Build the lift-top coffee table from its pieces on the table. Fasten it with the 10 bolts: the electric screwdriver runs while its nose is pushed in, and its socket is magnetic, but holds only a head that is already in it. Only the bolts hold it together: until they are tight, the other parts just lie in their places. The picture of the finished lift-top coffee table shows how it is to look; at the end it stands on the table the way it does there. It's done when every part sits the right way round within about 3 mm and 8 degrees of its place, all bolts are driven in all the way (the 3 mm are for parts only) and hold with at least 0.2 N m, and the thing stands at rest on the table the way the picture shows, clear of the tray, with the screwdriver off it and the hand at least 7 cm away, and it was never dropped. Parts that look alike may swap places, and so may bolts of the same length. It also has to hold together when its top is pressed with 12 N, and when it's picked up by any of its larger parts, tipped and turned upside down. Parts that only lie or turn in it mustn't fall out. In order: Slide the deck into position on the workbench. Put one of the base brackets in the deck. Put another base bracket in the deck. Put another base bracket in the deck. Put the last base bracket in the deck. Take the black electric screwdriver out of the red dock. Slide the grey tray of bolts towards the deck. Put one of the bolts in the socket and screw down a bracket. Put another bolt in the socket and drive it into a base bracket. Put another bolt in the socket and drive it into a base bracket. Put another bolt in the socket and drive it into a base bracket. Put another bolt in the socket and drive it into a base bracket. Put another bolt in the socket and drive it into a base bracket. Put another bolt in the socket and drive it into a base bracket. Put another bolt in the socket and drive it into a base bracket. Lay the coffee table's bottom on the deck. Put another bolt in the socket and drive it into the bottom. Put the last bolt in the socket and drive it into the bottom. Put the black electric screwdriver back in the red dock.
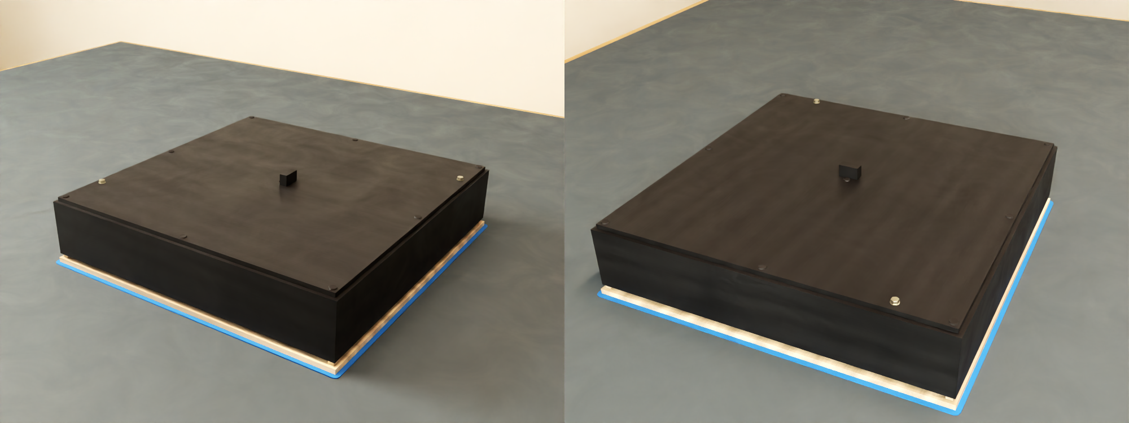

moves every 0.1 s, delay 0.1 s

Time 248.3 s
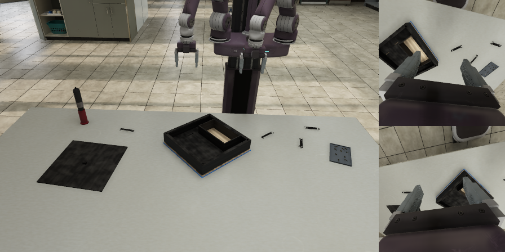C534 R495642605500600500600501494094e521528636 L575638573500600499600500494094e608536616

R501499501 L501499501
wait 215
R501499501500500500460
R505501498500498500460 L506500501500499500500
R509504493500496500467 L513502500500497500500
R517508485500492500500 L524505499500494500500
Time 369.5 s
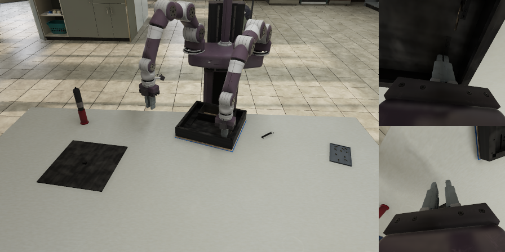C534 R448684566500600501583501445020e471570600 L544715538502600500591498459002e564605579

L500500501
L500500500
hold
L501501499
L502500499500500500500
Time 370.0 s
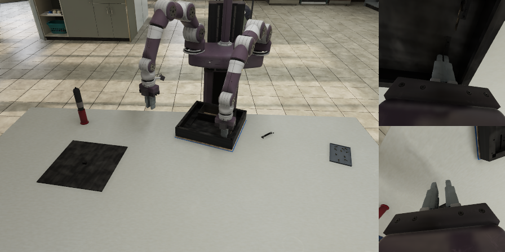C534 R448684567500600501583501445020e471570600 L544715538502600500591498459002e564606579

L502500500
L502500501
hold
L501500501
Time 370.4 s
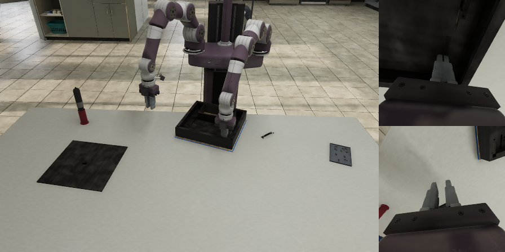C534 R448684566500600501583501444020e471570600 L544715538502600500591498459002e564606579

hold
hold
hold
hold
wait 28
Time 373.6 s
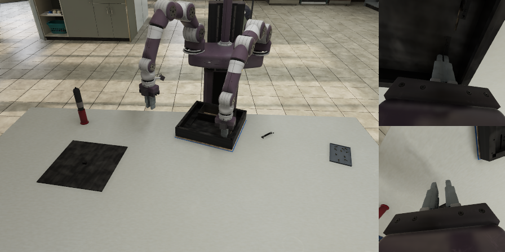C534 R448684566500600501583501445020e471570600 L544715538502600500591498460002e564606579

hold
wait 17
L501500501500500500515
L501500501500500500505
L501500500500500500496
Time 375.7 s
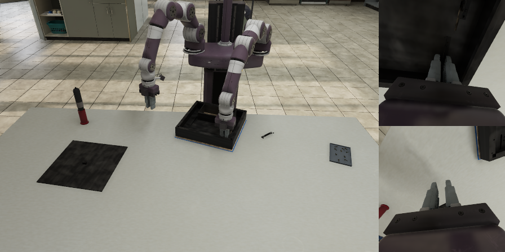C534 R448684566500600501583501445020e471570600 L544715538502600500591498460017e564606579

L501499500500500500495
L501499501500500500503
hold
hold
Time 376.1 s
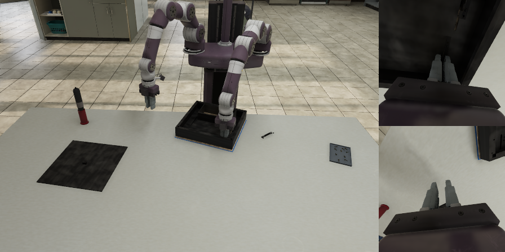C534 R448684566500600501583501445020e471570600 L544715538503600500591498460009e564606579

L500498501
L500496501
L501493501
L501491501
L501489501
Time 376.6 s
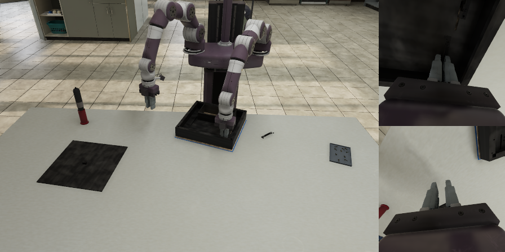C534 R448684566500600501583501445020e471570600 L544714538503600500591498460009e564605579

L501487500
L501489501
L501492501
hold
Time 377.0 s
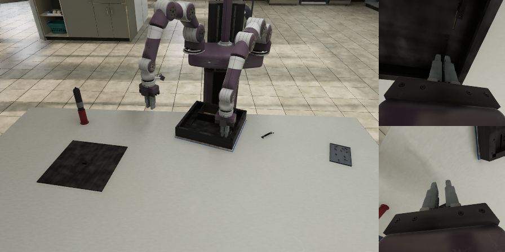C534 R448684566500600501583501445020e471570600 L544710537502600500591498460009e564601579

hold
L501499501
hold
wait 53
L501494501
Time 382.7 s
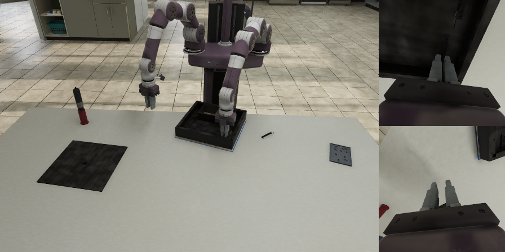C534 R448684566500600501583501445020e471570600 L544709538503600500591498460009e564600579

L501487501500500501500
L502477501499499502500
L505471502499497502500
L514472502500493501500
